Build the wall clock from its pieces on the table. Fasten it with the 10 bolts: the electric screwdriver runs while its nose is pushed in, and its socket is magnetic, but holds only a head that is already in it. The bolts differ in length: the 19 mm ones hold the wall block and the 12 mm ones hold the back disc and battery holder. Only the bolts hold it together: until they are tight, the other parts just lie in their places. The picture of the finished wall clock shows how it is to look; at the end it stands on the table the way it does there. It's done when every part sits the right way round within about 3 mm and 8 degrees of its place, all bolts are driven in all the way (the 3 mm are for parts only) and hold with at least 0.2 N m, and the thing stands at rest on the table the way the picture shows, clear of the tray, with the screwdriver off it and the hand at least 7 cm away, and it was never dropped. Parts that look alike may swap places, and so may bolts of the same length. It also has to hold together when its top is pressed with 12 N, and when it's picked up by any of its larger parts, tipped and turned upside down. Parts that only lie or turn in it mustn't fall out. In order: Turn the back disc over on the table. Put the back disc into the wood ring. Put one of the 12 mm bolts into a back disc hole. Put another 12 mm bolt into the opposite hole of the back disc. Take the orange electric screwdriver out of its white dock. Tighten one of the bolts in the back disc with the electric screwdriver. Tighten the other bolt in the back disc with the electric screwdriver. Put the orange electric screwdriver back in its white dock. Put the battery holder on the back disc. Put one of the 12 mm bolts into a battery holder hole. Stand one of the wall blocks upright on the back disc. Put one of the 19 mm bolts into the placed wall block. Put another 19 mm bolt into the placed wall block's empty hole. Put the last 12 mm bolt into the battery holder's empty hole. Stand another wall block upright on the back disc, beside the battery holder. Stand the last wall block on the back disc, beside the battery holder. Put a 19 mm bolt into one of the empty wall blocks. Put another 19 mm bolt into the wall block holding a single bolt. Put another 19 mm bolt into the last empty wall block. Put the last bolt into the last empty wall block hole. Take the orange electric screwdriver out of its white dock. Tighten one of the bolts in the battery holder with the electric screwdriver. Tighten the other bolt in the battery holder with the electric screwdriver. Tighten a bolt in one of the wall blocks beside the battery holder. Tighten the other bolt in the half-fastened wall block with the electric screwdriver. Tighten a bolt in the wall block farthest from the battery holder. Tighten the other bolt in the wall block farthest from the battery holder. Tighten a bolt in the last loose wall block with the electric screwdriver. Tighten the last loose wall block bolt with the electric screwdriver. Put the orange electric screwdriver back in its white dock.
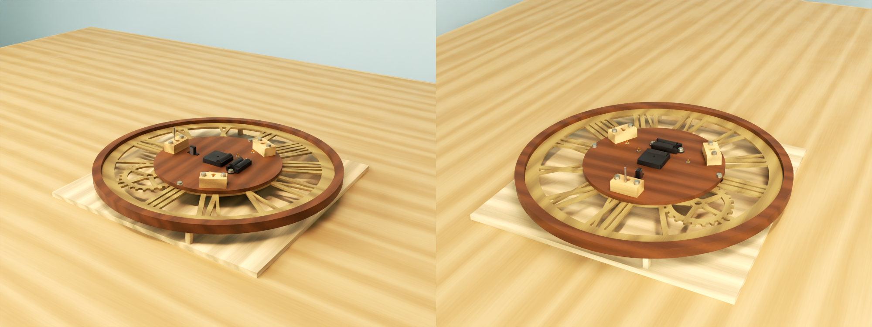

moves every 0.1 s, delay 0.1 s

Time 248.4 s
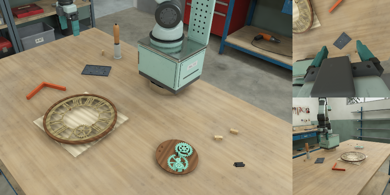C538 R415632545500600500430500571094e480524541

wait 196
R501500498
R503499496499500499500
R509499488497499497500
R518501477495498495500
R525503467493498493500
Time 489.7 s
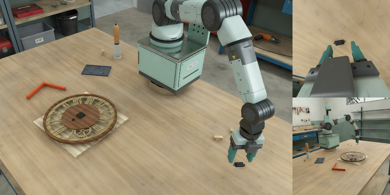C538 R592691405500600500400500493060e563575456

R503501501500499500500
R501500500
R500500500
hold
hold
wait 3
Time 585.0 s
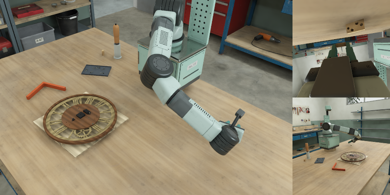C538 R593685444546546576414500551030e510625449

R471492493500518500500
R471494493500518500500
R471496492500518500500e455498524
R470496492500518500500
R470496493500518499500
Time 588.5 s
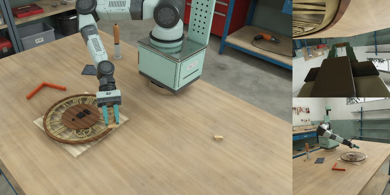C538 R471676434515546412599500517030e438608552

R466501507500518500500e501498506
R466501508500518500500
R466500509500518500500
R467501511500519500500
R468501512500519501500
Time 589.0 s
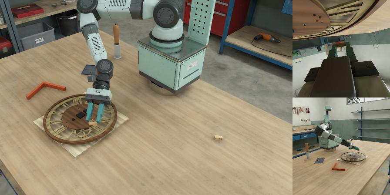C538 R452676438484546412598499482030e439608556

R467501512500519500500
R467502512500518500500
R467504513500518500500
R470507513500517500500e500509498
R473510513500516500500
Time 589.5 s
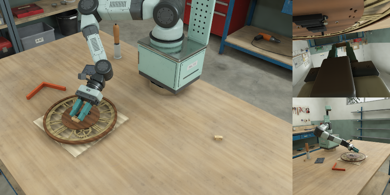C538 R434678444456546423587500450030e439611558

R481513509500511501500
R489514505500507500500
R495510502
R498505501
hold
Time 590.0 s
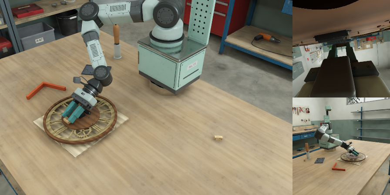C538 R424684448442546433576500435030e440617557

hold
hold
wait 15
R501502500
R501504500
R500505500
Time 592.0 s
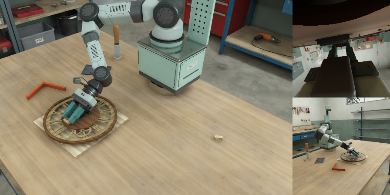C538 R424685448442546432576500435030e440618557

R500505500
R500504501
R500502501
R500502500
hold
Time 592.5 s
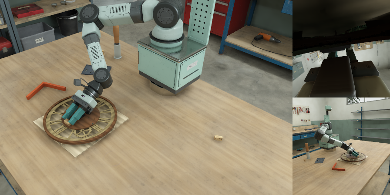C538 R424687449442546432576500435030e441620557

hold
hold
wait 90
R500501500500500500515
R500501500500500500509
hold
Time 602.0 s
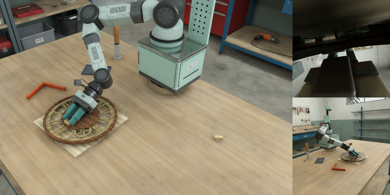C538 R424687448442546432576500435030e441620557

hold
hold
hold
hold
hold
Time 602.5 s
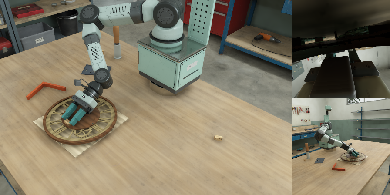C538 R424687448442545432576500435039e441620557

R500500500
hold
R500498500
R500493500
R500488500
R501484500
R501480500500500500479
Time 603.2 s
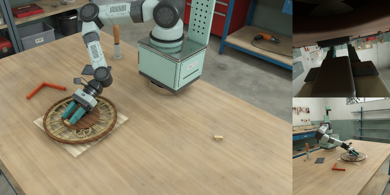C538 R425684449442546432576500435039e440618557

R501473500
R501469500
R499468499
R499472500
R499481500
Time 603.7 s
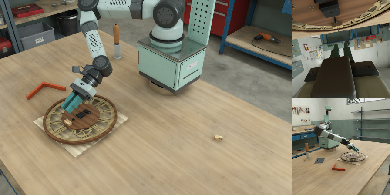C538 R425670449442546432576500435018e439606558

R499490500
hold
hold
hold
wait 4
R500499501501499502500
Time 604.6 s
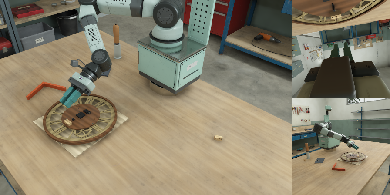C538 R425665449442546432576500435018e439601559

R499498501503496505500
R498497502504493509500
R498495503506491513500
R499494504508489517500
R499494504511486521500
